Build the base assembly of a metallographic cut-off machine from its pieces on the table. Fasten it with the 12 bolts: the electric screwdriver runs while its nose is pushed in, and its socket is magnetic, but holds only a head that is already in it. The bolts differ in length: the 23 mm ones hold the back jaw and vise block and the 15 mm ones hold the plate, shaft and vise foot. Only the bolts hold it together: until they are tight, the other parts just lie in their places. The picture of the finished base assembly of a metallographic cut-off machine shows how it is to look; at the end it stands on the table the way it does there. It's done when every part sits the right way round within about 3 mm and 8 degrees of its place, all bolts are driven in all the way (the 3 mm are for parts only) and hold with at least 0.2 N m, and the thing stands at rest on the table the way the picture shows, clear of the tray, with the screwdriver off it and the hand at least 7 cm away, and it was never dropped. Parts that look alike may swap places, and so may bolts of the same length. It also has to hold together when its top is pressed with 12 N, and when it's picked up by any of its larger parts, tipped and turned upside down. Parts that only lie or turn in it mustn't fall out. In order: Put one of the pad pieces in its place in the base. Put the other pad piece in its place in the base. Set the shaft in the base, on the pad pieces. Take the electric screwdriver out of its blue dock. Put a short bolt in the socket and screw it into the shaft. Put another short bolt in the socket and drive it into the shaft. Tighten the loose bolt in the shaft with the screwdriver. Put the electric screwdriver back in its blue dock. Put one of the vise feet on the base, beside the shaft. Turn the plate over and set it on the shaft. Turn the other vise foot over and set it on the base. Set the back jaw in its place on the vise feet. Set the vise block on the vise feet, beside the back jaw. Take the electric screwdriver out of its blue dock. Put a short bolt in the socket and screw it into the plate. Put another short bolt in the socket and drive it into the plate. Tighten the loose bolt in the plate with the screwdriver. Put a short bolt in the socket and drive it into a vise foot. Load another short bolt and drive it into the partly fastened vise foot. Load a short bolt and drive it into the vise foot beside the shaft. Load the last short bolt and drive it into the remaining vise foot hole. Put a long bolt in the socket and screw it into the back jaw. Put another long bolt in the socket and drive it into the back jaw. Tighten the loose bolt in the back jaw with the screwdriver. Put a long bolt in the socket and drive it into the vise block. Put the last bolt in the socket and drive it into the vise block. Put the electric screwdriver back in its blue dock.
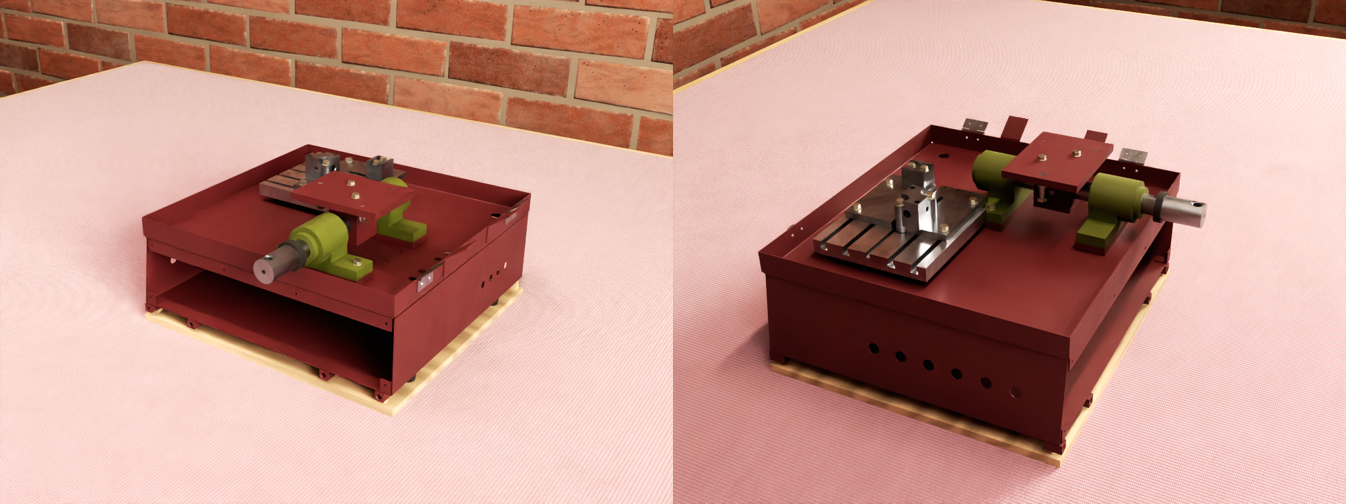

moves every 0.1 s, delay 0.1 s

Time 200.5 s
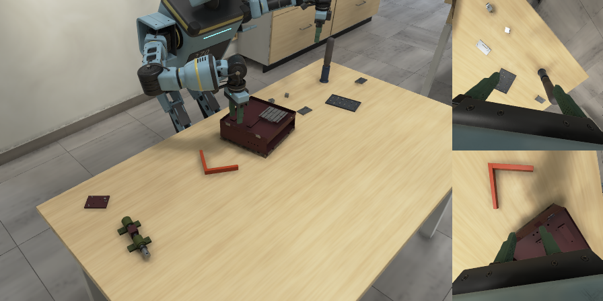C539 R505718566500600499457501590052e431676571 L606689697499600500528500596110e594662768

R464499462500525500503
R463500462500524500500
R463500462500524500504
R465499463500523500500
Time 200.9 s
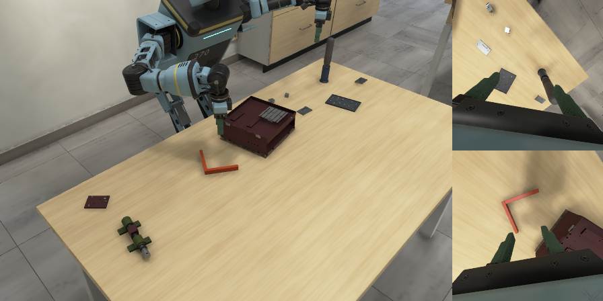C539 R489718549500600500493500600059e417676571 L606689697500600500528500596110e594662768

R471498468499519500500e484496502
R480499478499514500500
R489499488500509500500
R496500495
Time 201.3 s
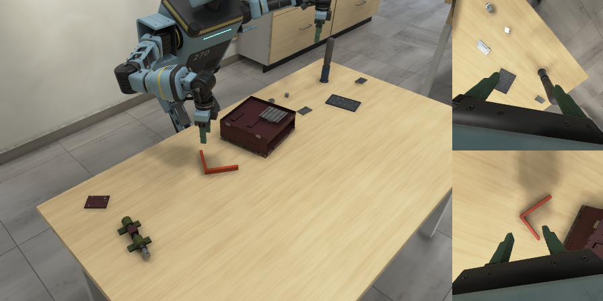C539 R478718538500600499519501598059e410675572 L606689697499600500528500596110e594662768

R499501499500501501504
hold
R501500500499500500497
hold
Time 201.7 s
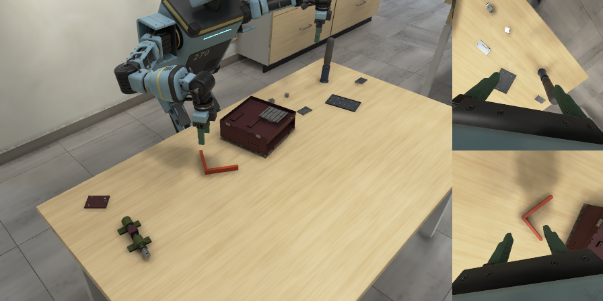C539 R477718537499600499521501598063e410675572 L606689697500600500528500596110e594662768

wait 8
B500499500
B502495500
R499500500 B504490500
B506484500
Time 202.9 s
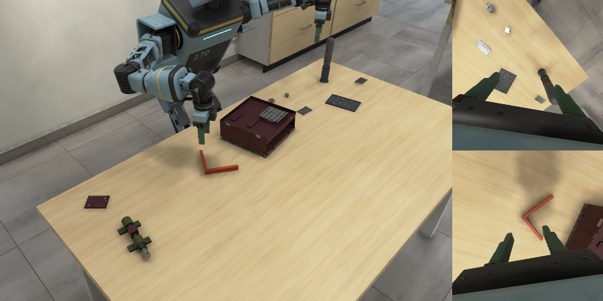C539 R477718537500600499521501598060e409675571 L605689697499600500528500596110e594662767

B508478500
B509474500
B511471500
B512468500
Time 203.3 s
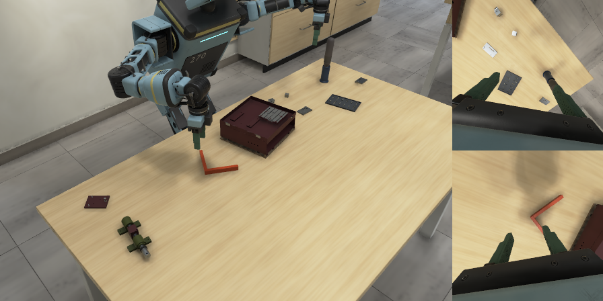C539 R473718528500600499521501598060e405675563 L601689688499600500528500596110e590662759

B513466500
B513464500
R500500500 B513464500
B513464500
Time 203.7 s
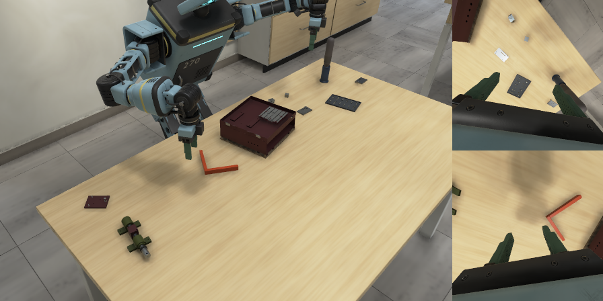C539 R466718514500600499521501598060e398675549 L595689674499600500528500596110e583662745

B513466500
B512468500
B511471500
B509474500
